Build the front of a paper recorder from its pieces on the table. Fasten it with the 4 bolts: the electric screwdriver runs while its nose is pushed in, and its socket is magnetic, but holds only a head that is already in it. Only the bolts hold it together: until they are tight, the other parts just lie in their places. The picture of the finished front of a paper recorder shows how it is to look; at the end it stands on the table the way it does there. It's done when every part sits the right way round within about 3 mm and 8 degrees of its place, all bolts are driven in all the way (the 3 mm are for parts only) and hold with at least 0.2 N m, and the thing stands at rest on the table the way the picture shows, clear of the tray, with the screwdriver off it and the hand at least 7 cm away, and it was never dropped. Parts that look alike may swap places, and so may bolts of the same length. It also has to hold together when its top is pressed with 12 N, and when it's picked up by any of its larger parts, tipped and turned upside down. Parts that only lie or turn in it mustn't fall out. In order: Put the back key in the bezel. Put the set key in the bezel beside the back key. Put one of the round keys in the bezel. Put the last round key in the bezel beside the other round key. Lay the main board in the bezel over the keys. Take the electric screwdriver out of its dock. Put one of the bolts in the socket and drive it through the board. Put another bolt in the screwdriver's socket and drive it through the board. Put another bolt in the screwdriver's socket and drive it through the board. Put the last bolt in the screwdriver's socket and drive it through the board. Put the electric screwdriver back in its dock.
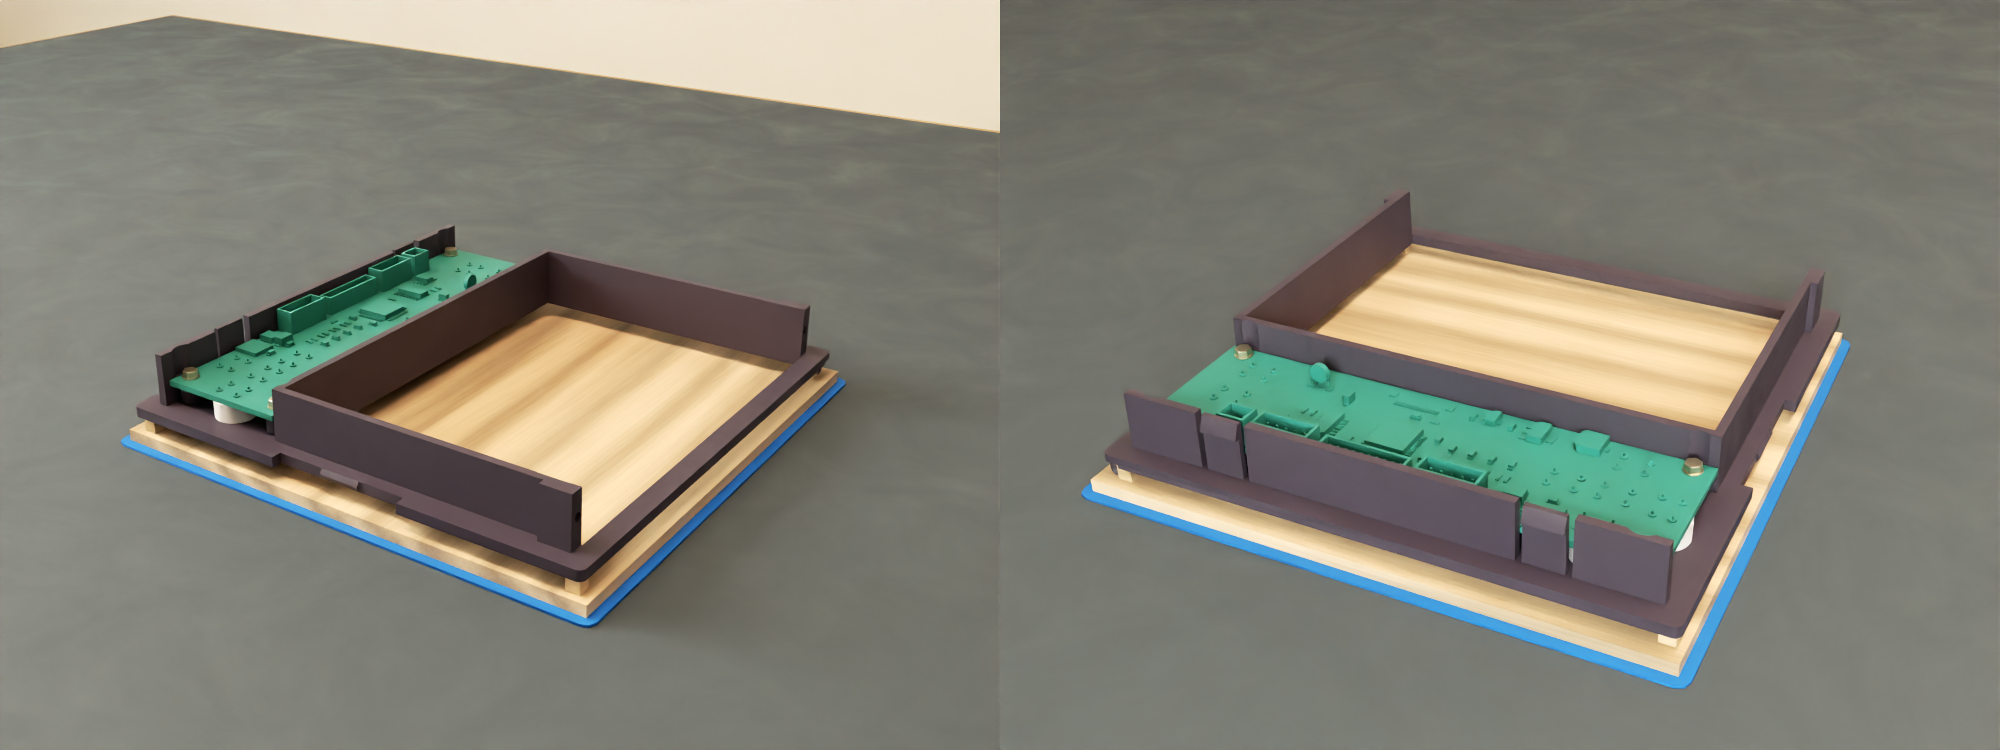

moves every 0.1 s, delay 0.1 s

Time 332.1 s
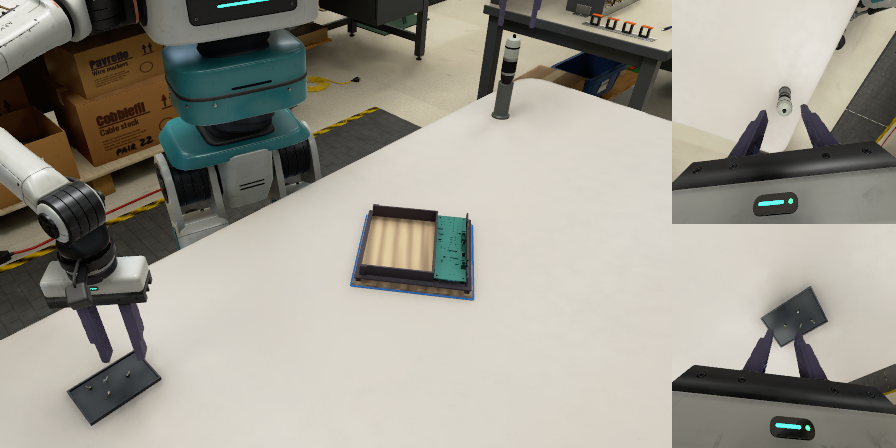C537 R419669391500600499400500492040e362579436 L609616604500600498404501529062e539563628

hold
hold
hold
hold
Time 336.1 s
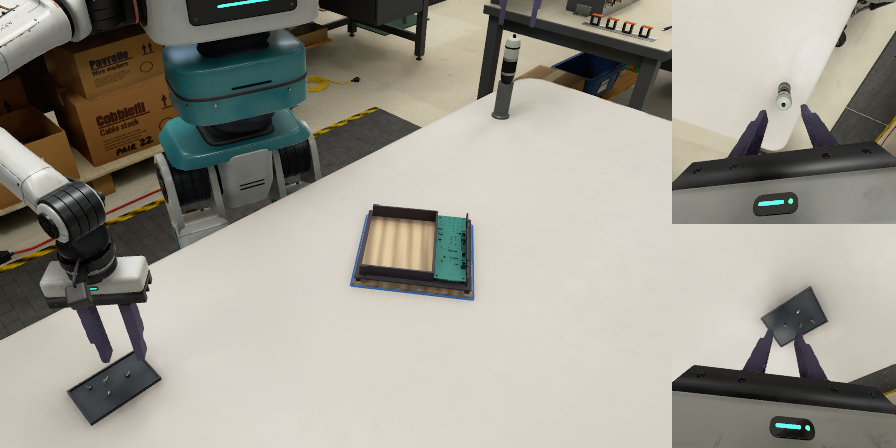C537 R419669391500600499400500492040e362579436 L610617605501600498404501529062e539563628

L499532496500500500493
L500536498
L500536500
L501535500
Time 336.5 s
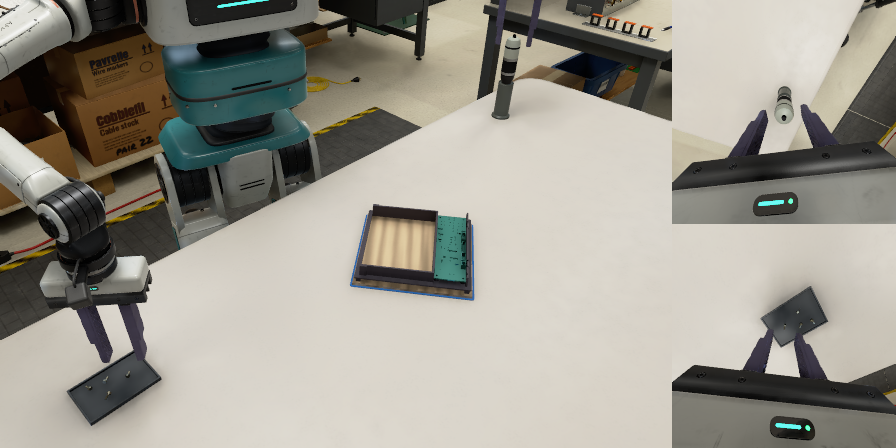C537 R419669391500600499400500492040e362579436 L610630603500600499404501529061e538566629

L501534499500500500495e502511499
L501530499
L501523500
L500516501
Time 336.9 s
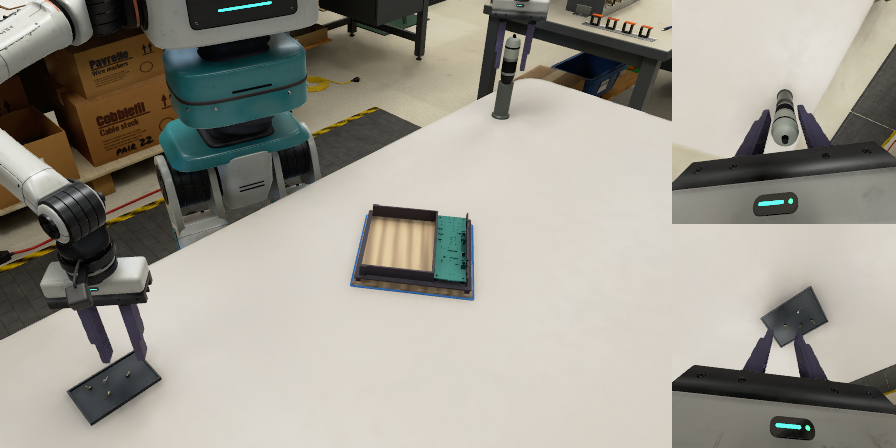C537 R419669391500600499400500492040e362580436 L610646603500600499404500529050e540571628

L500513501
L500508500
hold
hold
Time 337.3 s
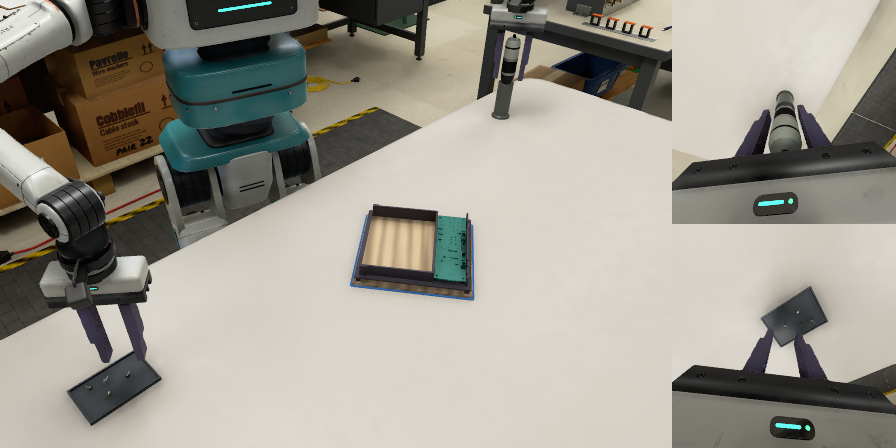C537 R419669391500600499400500492040e362580436 L610651603500600499404501529050e540571628

L500499500500500500470
hold
hold
hold
hold
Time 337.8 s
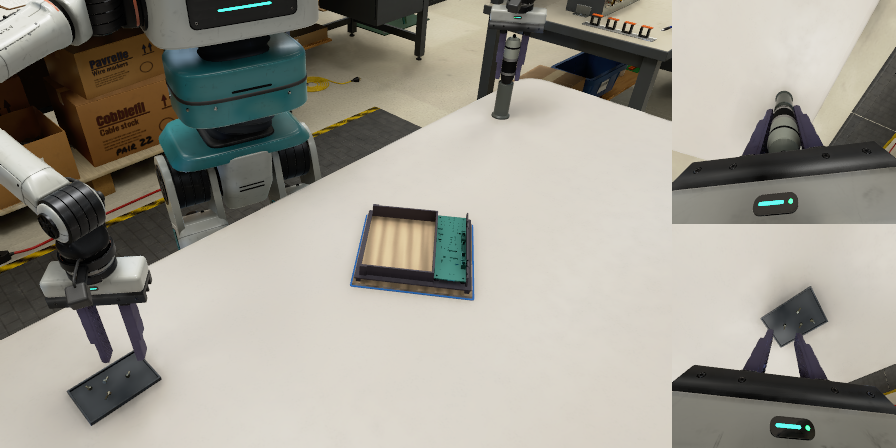C537 R419669391500600499400500492040e362580436 L610650604500600499404500529037e540571628

hold
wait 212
L502496499
L502490499
L501483499
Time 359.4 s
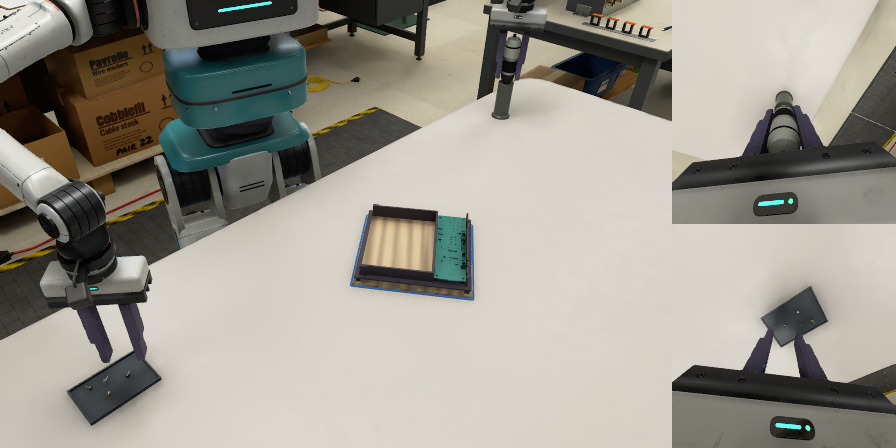C537 R419669391500600499400500492040e362580436 L610649603500600499404500529037e540571628

L499478500
L499472500
L500465500
L500459501
